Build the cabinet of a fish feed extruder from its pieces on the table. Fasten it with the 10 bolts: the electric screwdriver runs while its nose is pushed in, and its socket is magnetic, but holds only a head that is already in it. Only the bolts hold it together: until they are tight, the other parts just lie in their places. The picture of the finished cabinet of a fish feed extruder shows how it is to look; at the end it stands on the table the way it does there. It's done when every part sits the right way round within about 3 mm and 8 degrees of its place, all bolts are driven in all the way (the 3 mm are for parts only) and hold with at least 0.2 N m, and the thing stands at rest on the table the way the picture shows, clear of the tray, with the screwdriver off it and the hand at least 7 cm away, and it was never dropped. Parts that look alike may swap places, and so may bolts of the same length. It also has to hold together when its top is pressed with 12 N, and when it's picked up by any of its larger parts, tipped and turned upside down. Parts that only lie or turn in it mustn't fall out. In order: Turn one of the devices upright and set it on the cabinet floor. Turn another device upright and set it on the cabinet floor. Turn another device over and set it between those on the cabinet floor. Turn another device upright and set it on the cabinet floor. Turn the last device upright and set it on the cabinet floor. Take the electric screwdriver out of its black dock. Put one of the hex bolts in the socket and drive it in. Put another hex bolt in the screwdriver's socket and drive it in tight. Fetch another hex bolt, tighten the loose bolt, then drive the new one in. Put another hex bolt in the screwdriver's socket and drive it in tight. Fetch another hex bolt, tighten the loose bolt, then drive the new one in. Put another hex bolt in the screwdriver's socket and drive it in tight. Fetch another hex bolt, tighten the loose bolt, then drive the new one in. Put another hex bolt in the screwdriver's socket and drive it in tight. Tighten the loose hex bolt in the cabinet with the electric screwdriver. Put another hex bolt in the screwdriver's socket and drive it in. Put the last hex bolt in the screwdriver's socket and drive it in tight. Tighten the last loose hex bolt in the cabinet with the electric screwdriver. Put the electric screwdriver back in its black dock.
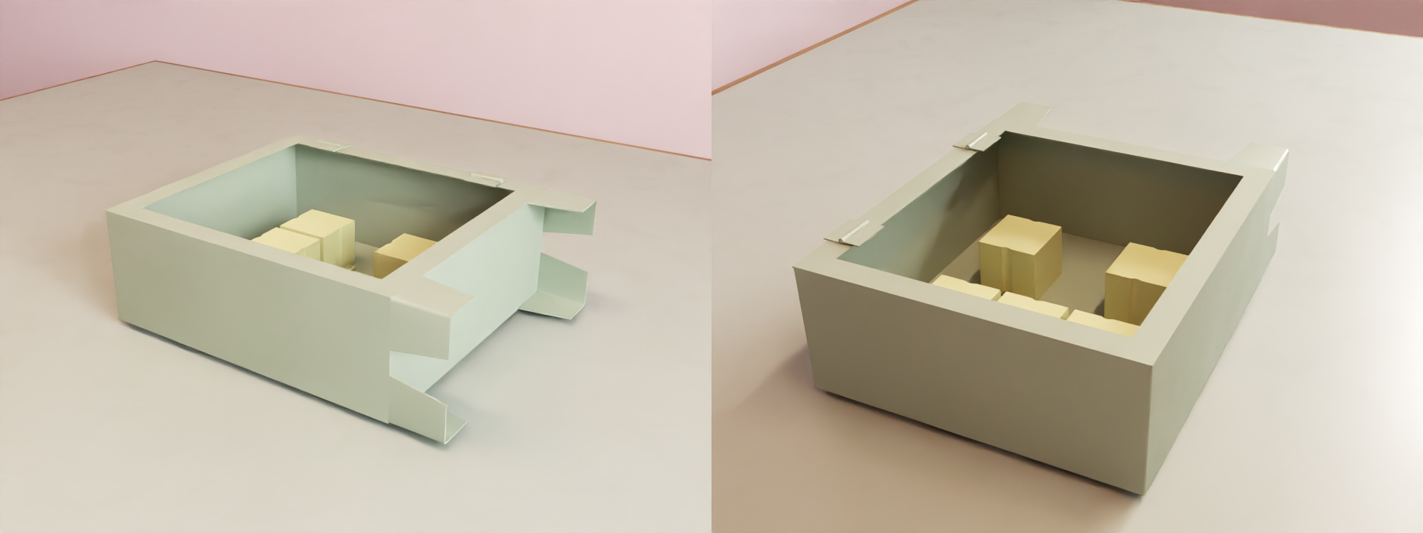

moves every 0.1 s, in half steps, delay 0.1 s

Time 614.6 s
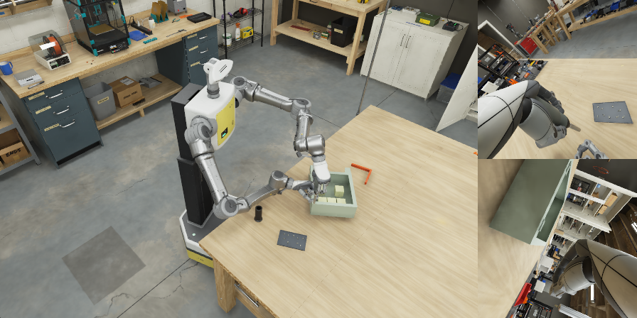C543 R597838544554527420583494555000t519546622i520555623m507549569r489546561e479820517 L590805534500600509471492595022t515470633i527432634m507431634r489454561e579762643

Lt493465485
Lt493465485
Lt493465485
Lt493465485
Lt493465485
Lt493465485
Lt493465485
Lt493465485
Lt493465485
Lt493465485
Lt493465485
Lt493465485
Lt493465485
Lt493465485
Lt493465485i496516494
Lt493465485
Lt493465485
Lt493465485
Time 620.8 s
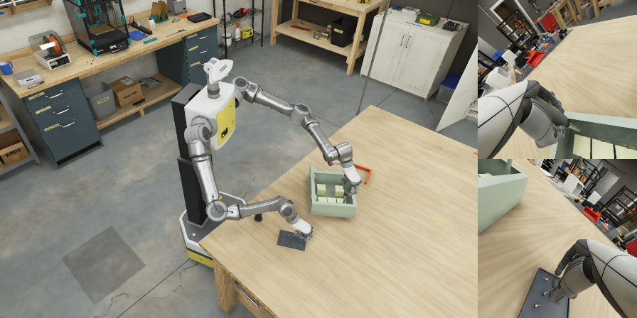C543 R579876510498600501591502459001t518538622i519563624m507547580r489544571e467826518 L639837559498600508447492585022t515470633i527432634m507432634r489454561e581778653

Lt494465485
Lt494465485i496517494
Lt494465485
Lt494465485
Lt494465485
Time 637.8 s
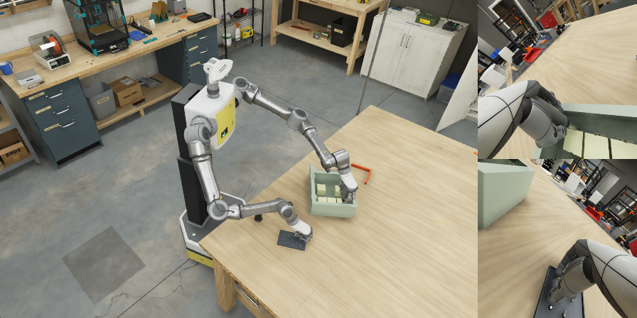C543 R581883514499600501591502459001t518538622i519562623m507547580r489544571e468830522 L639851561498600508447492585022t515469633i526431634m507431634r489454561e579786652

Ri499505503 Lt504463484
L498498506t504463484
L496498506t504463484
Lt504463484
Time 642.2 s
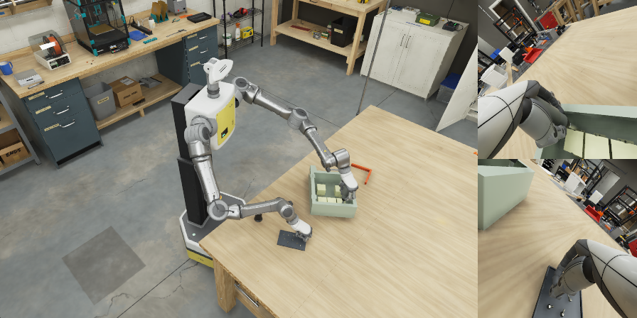C543 R580882514498600501591502459000t519544622i520556623m507548569r489546562e468829522 L639851561498600508447492585022t515469633i526431634m507431634r489454561e579785653

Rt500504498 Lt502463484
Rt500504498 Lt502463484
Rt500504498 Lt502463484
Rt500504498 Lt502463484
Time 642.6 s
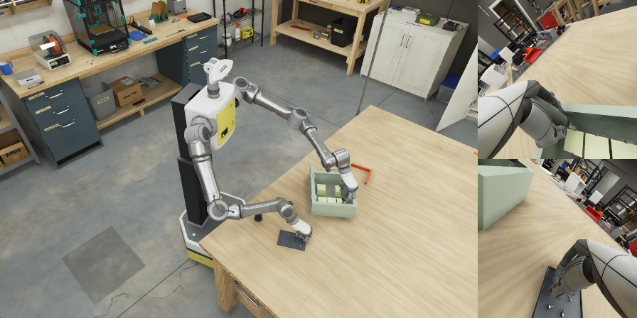C543 R580882514498600501591502459000t519544622i520556623m507548569r489546561e468829522 L639851561498600508447492585022t515469633i526431634m507431634r489454561e579785653

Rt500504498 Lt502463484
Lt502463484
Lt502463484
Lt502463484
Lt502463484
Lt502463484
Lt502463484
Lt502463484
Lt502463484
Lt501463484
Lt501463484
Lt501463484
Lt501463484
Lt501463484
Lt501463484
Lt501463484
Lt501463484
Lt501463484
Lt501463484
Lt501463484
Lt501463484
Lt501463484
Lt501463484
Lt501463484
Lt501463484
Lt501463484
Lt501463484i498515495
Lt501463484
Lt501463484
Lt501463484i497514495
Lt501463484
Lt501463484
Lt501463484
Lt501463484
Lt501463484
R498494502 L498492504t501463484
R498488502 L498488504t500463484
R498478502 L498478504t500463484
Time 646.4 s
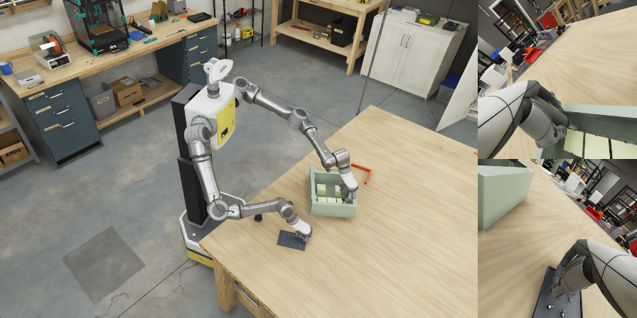C543 R580882514498600501591502459000t519544622i520556623m507548569r489546561e468829522 L639850561498600508447492585022t515469633i526431634m507431634r489454561e579785653

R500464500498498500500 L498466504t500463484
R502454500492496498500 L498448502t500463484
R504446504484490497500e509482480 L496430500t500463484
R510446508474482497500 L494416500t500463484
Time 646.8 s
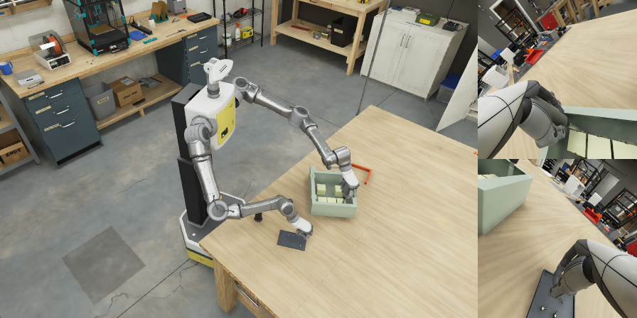C543 R581876513499600499592501460000t519544622i520556623m507548569r489546561e468828520 L639845561498600507447493585022t515469633i526431634m507431634r489454561e581782654

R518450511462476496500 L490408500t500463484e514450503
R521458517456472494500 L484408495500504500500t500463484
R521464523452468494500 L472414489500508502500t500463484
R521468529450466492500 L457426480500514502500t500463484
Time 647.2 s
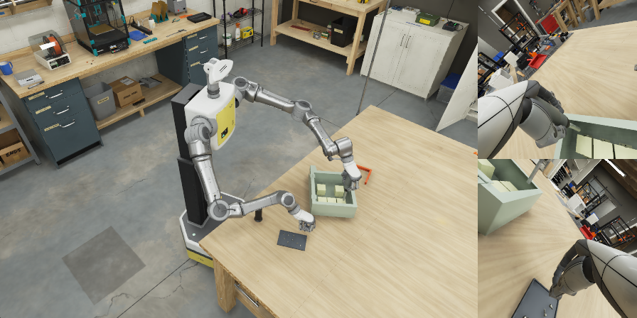C543 R584866514503597475597490476000t519544622i520556623m507548569r489546561e470824517 L638827560499600507448493585022t515469633i526431634m507431634r489454561e584773657

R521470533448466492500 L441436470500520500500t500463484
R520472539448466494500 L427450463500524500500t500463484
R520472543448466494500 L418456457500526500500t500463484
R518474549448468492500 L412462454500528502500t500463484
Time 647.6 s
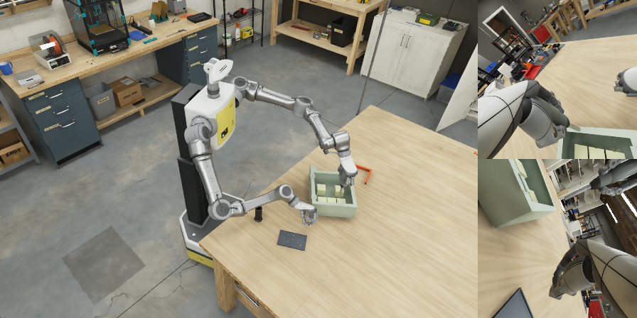C543 R590859520518581445598482505000t519544622i520556623m507548569r489546561e472823517 L627815554499600507459493591022t515469633i526431634m507431634r489454561e585768656

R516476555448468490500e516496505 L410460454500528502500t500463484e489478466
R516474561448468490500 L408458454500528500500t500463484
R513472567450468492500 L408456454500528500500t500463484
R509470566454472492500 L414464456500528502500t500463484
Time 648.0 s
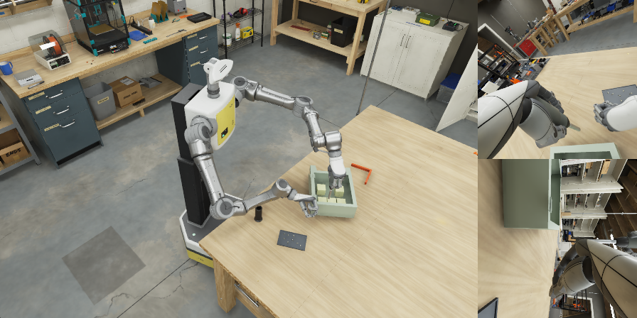C543 R595852530537555425593484534000t519544622i520556623m507548569r489546561e475823518 L609807544501600508478493597022t515469633i526431634m507431634r489454561e583764652

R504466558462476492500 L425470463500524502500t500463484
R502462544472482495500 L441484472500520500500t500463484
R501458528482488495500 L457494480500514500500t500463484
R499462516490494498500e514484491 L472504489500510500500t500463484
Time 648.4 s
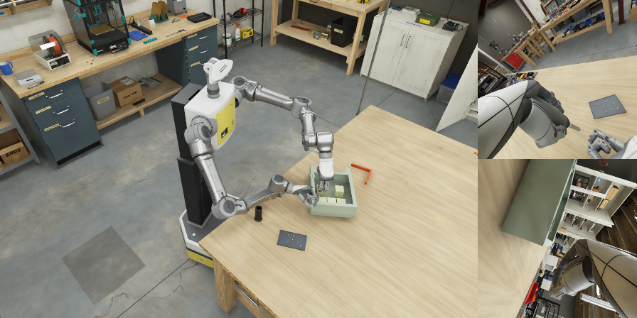C543 R597844542553531421585492553000t519544622i520556623m507548569r489546561e477822518 L594802536502600508496492600022t515469633i526431634m507431634r489454561e580761645

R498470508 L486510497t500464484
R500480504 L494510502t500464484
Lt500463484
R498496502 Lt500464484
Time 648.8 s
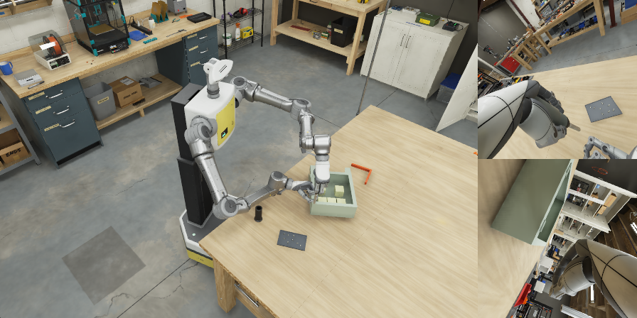C543 R597838544555527421583493555000t519544622i520556623m507548569r489546561e479819516 L590804534503600508500492600022t515469633i526431634m507431634r489454561e579763643

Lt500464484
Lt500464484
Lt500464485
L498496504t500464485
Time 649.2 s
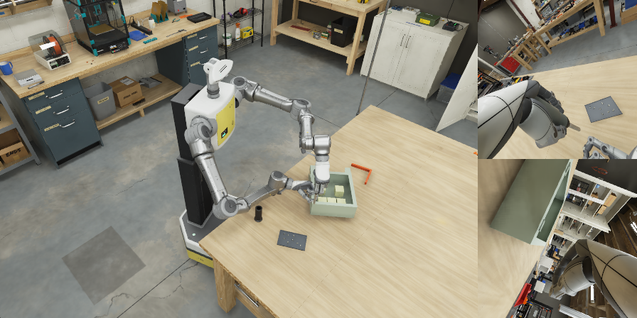C543 R597838543555527421583493555000t519544622i520556623m507548569r489546561e479819516 L590805534502600508500492600022t515469633i526431634m507431634r489454561e579763643

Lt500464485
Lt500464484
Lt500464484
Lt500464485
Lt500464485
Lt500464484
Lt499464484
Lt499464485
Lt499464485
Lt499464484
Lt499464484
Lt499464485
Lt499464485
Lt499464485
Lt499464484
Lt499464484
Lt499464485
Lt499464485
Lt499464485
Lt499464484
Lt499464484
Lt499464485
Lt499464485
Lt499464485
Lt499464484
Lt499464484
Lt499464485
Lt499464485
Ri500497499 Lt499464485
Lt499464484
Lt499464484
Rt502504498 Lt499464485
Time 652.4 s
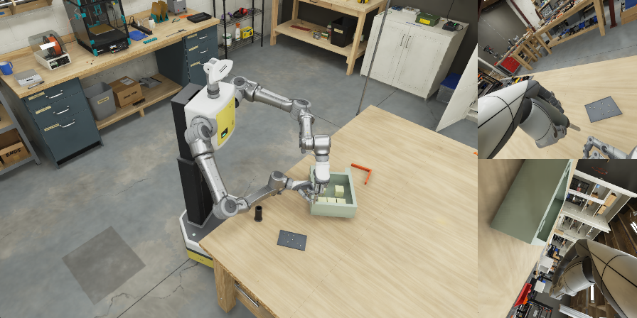C543 R597838543555527421583493555000t519544622i520556623m507548569r489546561e479819516 L590805534502600508500492600022t515469633i526431634m507431634r489454561e579763643

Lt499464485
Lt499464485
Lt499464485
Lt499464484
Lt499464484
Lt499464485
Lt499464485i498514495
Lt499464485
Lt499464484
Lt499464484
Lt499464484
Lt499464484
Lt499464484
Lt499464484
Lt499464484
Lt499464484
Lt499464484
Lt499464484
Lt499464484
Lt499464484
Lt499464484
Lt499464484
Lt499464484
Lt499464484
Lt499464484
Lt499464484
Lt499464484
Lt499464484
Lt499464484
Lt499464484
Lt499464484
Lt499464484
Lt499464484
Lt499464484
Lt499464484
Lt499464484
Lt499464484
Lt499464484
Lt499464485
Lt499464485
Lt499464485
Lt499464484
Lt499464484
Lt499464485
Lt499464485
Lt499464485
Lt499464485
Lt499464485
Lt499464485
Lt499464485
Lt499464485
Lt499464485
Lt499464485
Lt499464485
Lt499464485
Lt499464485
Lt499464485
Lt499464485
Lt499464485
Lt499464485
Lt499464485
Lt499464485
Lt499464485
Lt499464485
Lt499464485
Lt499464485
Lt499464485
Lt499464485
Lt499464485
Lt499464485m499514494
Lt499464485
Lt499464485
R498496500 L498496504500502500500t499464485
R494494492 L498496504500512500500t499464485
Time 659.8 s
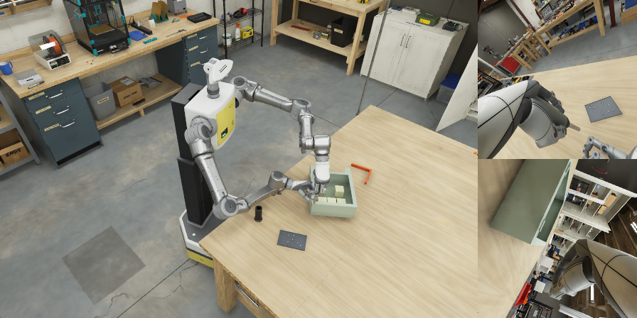C543 R597838543555527421583493555000t519544622i520556623m507548569r489546561e479819516 L590805534502600508500492600021t515469633i527431634m506431634r489454561e579763643

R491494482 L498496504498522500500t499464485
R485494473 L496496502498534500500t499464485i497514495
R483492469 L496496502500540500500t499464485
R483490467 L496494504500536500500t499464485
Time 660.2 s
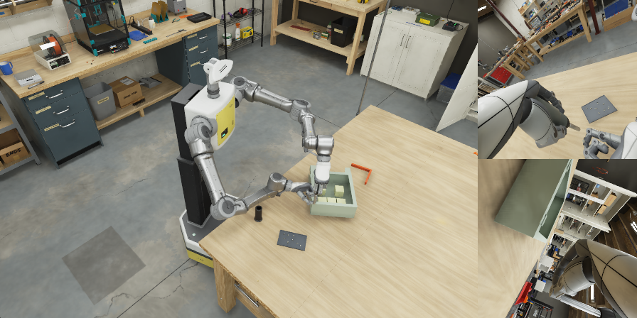C543 R595837539555527421583493555000t519544622i520556623m507548569r489546561e476818514 L590805534504600507518493598021t515469633i527432634m506431634r489454561e579763642

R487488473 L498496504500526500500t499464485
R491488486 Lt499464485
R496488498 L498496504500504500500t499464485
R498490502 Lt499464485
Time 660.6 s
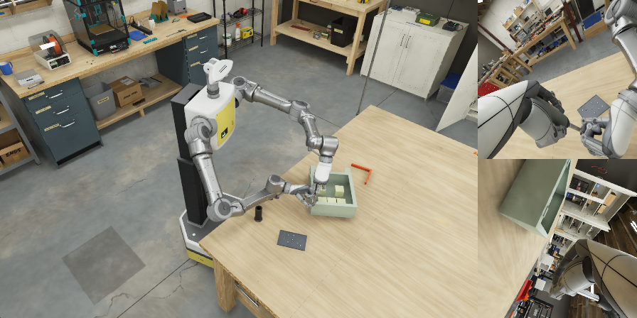C543 R593836534555527421583493555000t519544622i520556623m507548569r489546561e472816510 L590805535505600506533493594021t515469633i527432634m506431634r489454561e577762639

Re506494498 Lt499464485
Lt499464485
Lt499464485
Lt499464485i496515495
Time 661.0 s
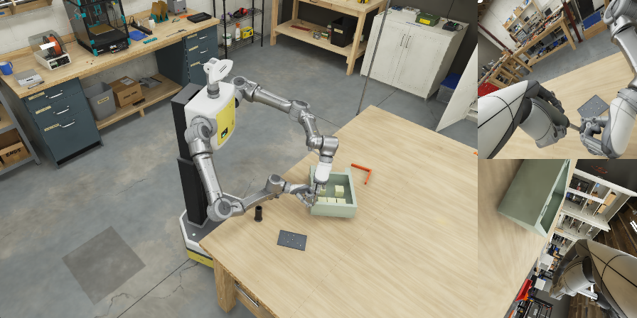C543 R593835534555527421583493555000t519544622i520556623m507548569r489546561e472815510 L590805535505600506534493594021t515469633i527432634m506431634r489454561e577762639

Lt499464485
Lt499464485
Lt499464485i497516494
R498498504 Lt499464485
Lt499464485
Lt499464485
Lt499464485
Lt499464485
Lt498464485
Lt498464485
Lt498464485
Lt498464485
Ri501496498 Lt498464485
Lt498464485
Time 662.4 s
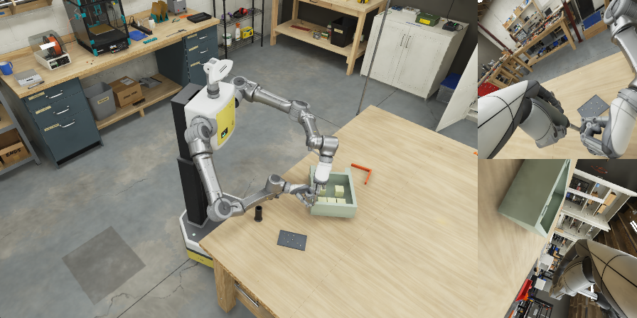C543 R592835534555527421583493555000t519544622i520556623m507548569r489546561e472815510 L590805535505600506534493594022t515469633i526431634m506431634r489454561e577762639

Lt498464485
Lt498464485
Lt498464485
Lt498464485
Lt498464485
Lt498464485
Lt498464485
R500496500 Lt497464485
R500494498 Lt497464485
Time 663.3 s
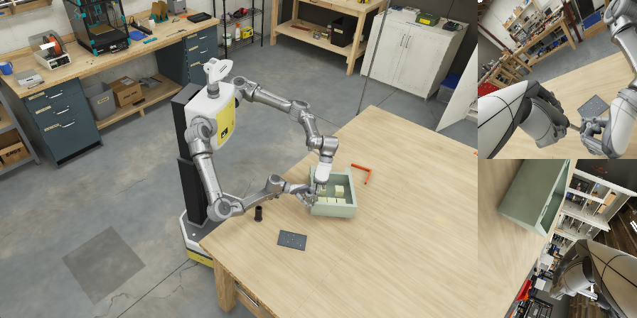C543 R593835534555527421583493555000t519544622i520556623m507548569r489546561e472815510 L590805535505600506534493594022t515469633i526431634m506431634r489454561e577762639

Lt497464485
R498494504 Lt497464485
Lt497464485
R496496506 Lt497464485
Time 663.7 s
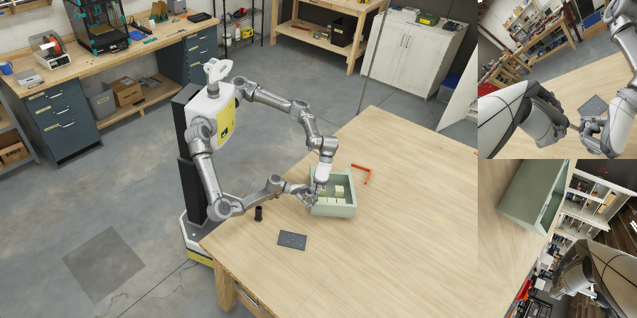C543 R593834533555527421583493555000t519544622i520556623m507548569r489546561e472815509 L590805535505600506534493594022t515469633i526431634m506431634r489454561e577762639

R496496504t501504499 Lt497464485
R496496502 Lt497464485
R498496500 Lt497464485
R500496500 Lt497464485
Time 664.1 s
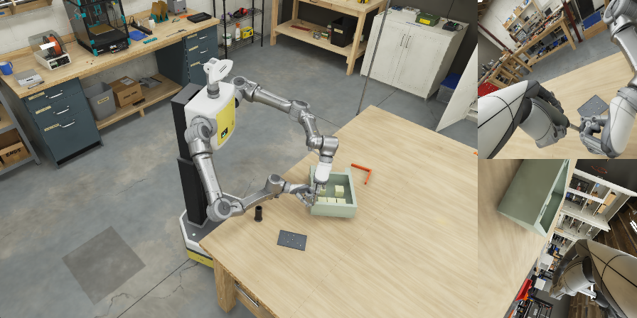C543 R592834533555527421583493555000t519544622i520556623m507548569r489546561e472815509 L590805535505600506534492594022t515469633i526431634m506431634r489454561e577762639

R502496500 Lt497464485
R502496504t501504498 Lt497464485
R502496506i500497498 Lt497464485
R498496508r500500501 Lt496464485
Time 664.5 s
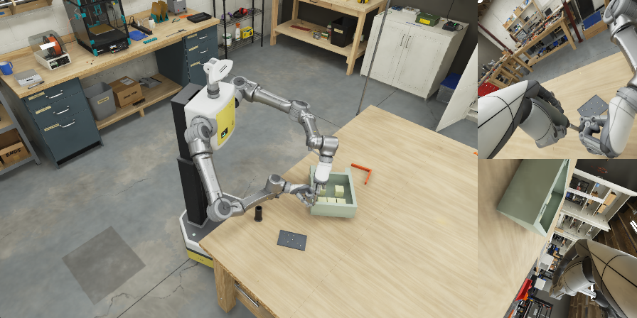C543 R593834533555527421583493555000t519544622i520556623m507548569r489546561e472814509 L590805535505600506533493594022t515469633i526431634m506431634r489454561e577762639

R496496506 Lt496464485
R494496504i501496498 Lt496464485
R496496500r500500499 L498496504t496464485
R498496498 Lt496464485
